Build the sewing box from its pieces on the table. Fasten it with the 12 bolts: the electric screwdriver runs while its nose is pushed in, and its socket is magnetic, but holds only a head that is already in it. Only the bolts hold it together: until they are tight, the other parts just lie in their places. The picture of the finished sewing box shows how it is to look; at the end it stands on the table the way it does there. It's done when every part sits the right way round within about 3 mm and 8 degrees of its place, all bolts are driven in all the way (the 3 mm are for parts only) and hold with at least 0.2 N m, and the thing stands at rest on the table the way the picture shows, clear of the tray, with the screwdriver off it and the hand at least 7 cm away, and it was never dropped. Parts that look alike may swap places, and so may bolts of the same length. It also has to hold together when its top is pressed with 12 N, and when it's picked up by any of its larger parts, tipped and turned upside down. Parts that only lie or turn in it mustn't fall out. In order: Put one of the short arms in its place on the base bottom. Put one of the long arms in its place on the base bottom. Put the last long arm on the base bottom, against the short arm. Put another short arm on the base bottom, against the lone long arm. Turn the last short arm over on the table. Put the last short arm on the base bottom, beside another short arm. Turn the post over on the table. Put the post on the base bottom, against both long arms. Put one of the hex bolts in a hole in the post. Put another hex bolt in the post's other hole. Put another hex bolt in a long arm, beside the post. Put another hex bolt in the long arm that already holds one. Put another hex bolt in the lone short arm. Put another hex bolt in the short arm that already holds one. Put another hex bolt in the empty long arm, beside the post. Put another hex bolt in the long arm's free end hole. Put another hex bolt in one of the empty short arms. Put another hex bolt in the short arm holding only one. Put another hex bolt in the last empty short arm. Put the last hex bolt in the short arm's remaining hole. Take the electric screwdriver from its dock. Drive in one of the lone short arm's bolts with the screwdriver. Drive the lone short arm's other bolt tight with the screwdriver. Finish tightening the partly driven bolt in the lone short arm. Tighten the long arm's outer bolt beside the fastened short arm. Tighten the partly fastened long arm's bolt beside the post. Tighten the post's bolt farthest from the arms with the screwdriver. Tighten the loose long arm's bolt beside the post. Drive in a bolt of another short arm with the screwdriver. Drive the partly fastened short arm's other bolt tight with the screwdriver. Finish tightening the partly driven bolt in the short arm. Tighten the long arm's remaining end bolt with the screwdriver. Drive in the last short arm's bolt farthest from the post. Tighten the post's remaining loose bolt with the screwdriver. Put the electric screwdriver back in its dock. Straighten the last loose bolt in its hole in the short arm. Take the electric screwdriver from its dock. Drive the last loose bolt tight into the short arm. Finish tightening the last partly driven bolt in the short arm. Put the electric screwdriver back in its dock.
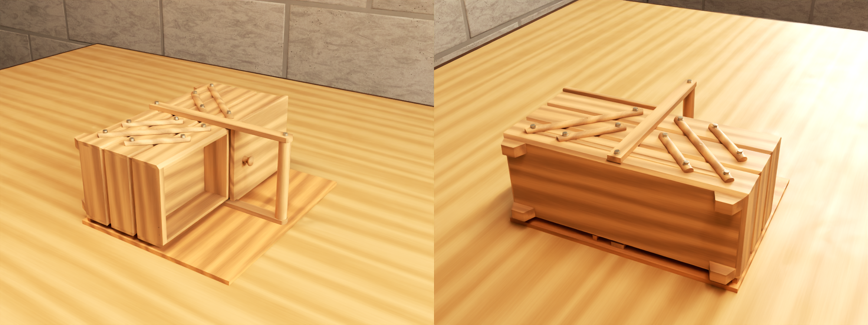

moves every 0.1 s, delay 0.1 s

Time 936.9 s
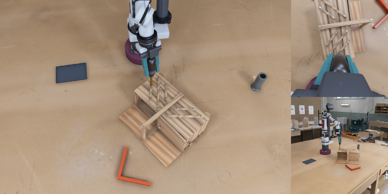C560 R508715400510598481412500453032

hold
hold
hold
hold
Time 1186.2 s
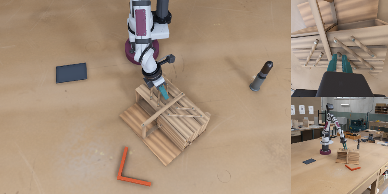C560 R521736386532594493458521588012

R501504499497501500500
R502504500
R502504500
hold
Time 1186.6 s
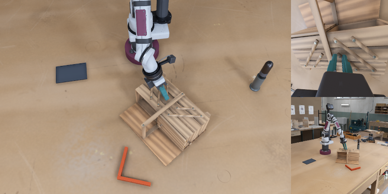C560 R522738386532594490459523588012

hold
R500500500500500500487
hold
hold
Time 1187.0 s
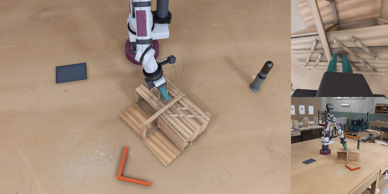C560 R522738386532594490459523588007

hold
hold
hold
hold
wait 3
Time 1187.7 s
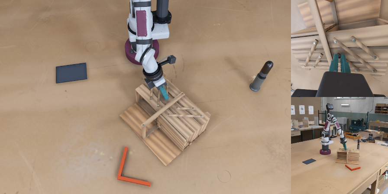C560 R522738386532594490459523588006

hold
hold
hold
hold
hold
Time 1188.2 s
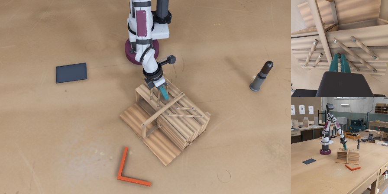C560 R522738386532594490459523588006

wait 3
R500500499499497501500
R500500499497493501500
R500500499496490501500
R500500499496489501500
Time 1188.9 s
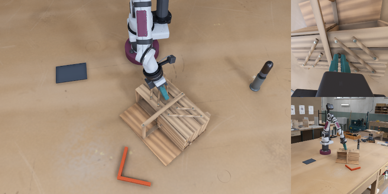C560 R522738386532594490455524586006

R500500499496489501500
R500500499496489501500
R500500499496489502500
R500499499496489502500
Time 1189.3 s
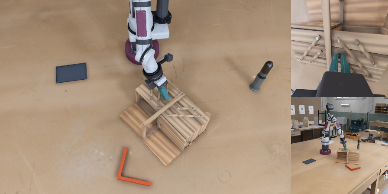C560 R522738386532594490439528574006

R500500499496489501500
R500500500496489501500
R500500500496489501500
R500500500496489501500
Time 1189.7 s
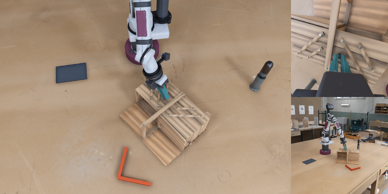C560 R522738386532594490428531562006

R500500500496489501500
R500500499496489501500
R500500500497489501500
R500500500497489502500
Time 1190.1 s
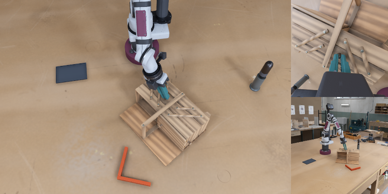C560 R522738386532594490418533547006

R500500500496489502500
R500500500496489501500
R500500500496489501500
R500500500496489501500
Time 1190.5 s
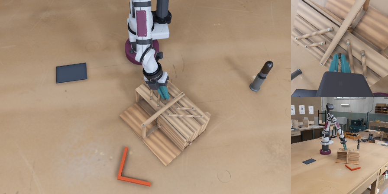C560 R522738386532594490411533531006

R500500500497492501500
hold
hold
hold
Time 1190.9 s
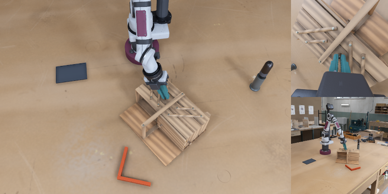C560 R522738386532594490408533521006

hold
hold
hold
hold
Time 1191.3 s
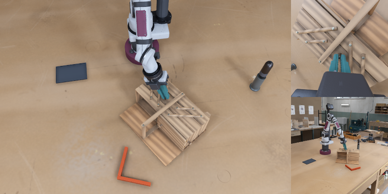C560 R522738386532594490408533521006

hold
hold
hold
hold
hold
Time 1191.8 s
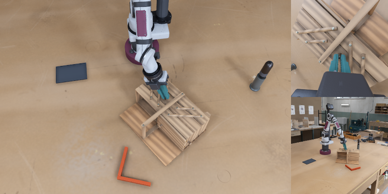C560 R522738386532594490408533521006

hold
hold
hold
hold
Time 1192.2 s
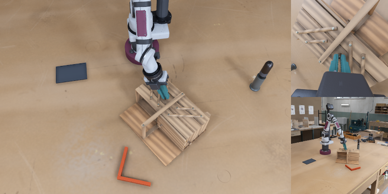C560 R522738386532594490408533521006

hold
hold
hold
hold
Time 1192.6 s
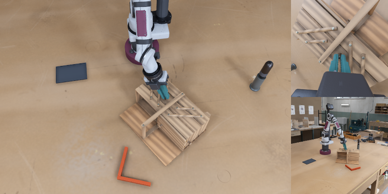C560 R522738386532594490408533521006

hold
hold
hold
hold
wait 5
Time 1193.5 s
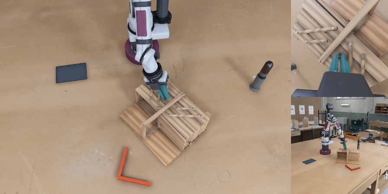C560 R522738386532594490408533521006

hold
hold
hold
hold
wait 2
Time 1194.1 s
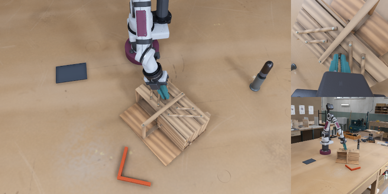C560 R522738386532594490408533521006

hold
hold
hold
hold
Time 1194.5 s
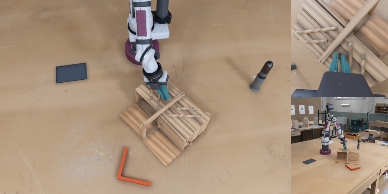C560 R522738386532594490408533521006

hold
hold
hold
hold
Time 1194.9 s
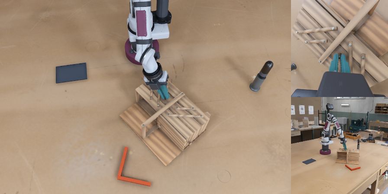C560 R522738386532594490408533521006

hold
hold
hold
hold
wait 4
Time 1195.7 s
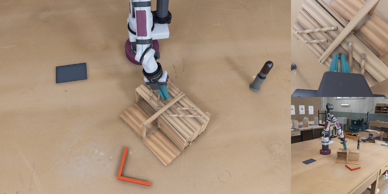C560 R522738386532594490408533521006

hold
hold
hold
hold
hold
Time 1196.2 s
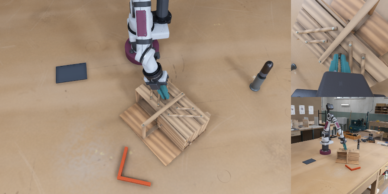C560 R522738386532594490408533521006

hold
hold
hold
hold
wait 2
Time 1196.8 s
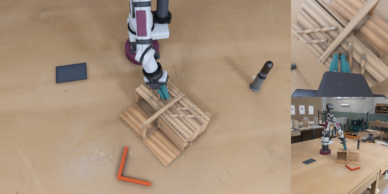C560 R522738386532594490408533521006

hold
hold
hold
hold
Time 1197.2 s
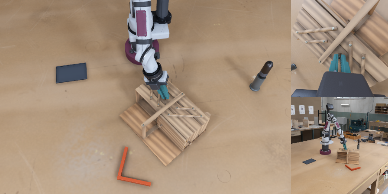C560 R522738386532594490408533521006

hold
hold
hold
hold
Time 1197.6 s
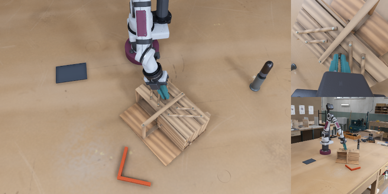C560 R522738386532594490408533521006

hold
hold
hold
hold
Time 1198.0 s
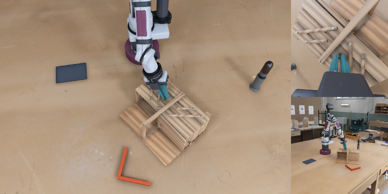C560 R522738386532594490408533521006

hold
hold
hold
hold
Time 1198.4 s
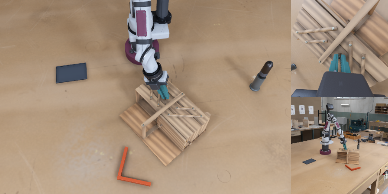C560 R522738386532594490408533521006

R500499500
hold
R500498500
hold
R499497500
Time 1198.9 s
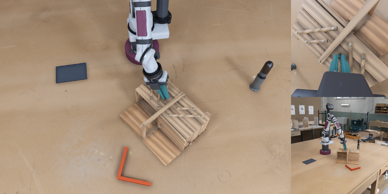C560 R522738386532594490408533521006

hold
hold
hold
hold
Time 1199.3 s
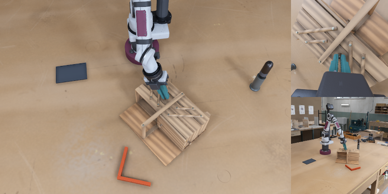C560 R522738386532594490408533521006

hold
hold
hold
hold
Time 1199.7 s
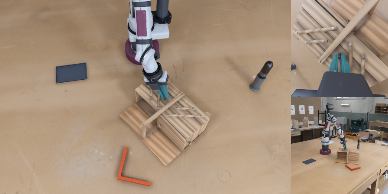C560 R522738386532594490408533521006

hold
hold
hold
hold
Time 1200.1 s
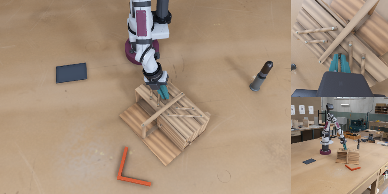C560 R522738386532594490408533521006

hold
hold
hold
hold
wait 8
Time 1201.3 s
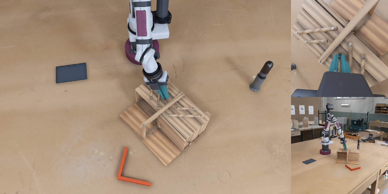C560 R522738386532594490408533521006

hold
hold
hold
hold
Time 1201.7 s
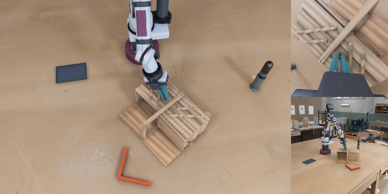C560 R522738386532594490408533521006

hold
hold
hold
hold
hold
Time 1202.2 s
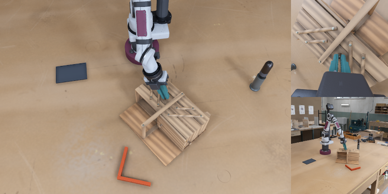C560 R522738386532594490408533521006

hold
hold
hold
hold
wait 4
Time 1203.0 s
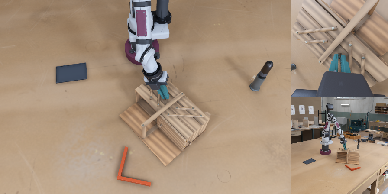C560 R522738386532594490408533521006

hold
hold
hold
hold
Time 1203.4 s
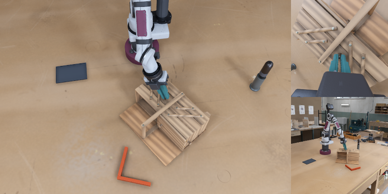C560 R522738386532594490408533521006

hold
hold
hold
hold
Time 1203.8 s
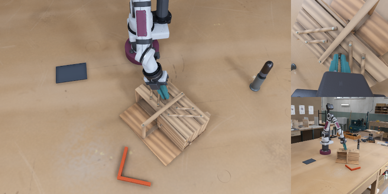C560 R522738386532594490408533521006

hold
hold
hold
hold
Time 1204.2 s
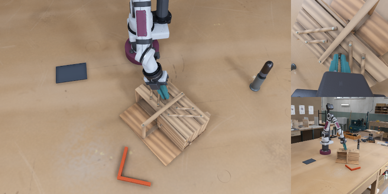C560 R522738386532594490408533521006

hold
hold
hold
hold
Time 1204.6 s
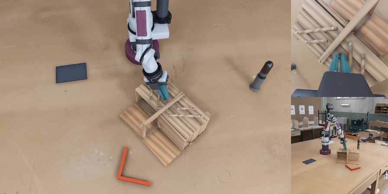C560 R522738386532594490408533521006

hold
hold
hold
hold
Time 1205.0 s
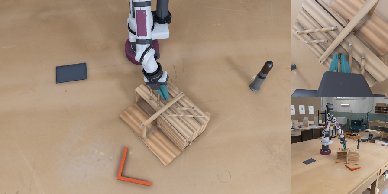C560 R522738386532594490408533521006

hold
hold
hold
hold
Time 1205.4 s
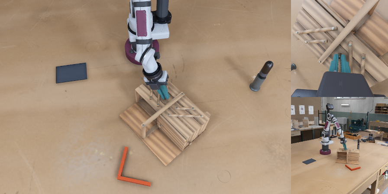C560 R522738386532594490408533521006

hold
hold
hold
hold
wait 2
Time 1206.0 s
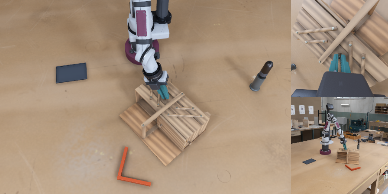C560 R522738386532594490408533521006

hold
hold
hold
hold
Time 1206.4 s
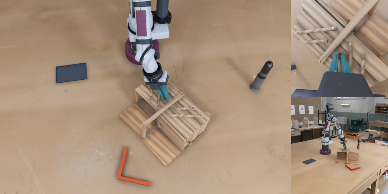C560 R522738386532594490408533521006

hold
hold
hold
hold
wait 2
